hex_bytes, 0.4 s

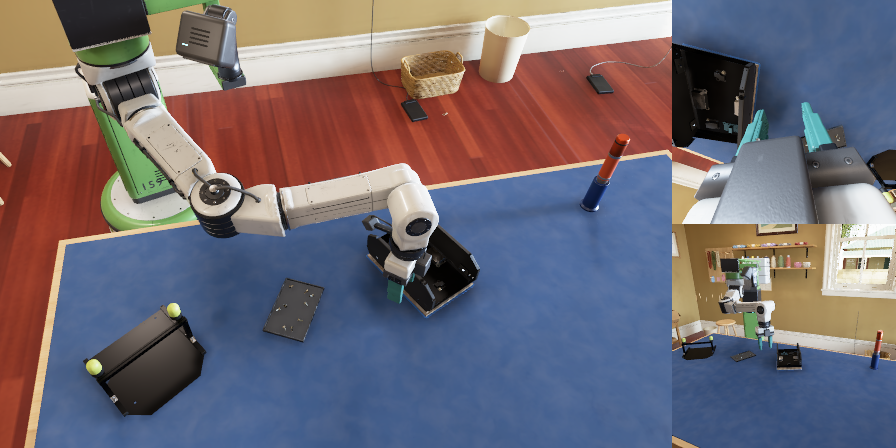R 133 917 634, 0 100 0, -50 0 -87, 50. Base. Camera 1819, 0 75 66, 100 0 0

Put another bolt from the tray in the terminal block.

7DF8148127F682878DE54800800800
